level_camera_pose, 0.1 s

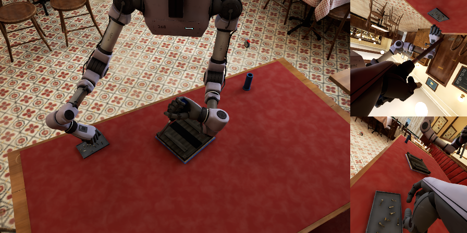R -415 1126 778, -1 100 0, 99 1 12, 5, tips 16 32 108, 22 60 109, 5 43 74, -11 40 66, -27 38 60. L -30 807 697, -72 -53 -45, 61 -18 -77, 0, tips 35 -63 104, 21 -37 68, 5 -37 68, -11 -32 65, -25 -30 62. Base. Camera 1205, 0 77 64, 100 0 0
R396781445499600500599501512005t500500500i500500500m500500500r500500500l500500500 L492702424428447455561482423000t500500500i500500500m500500500r500500500l500500500 B500500500

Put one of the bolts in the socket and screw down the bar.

R396785444499600500599501512005 Lt500498498i501492491m500492487r499492486l498490483
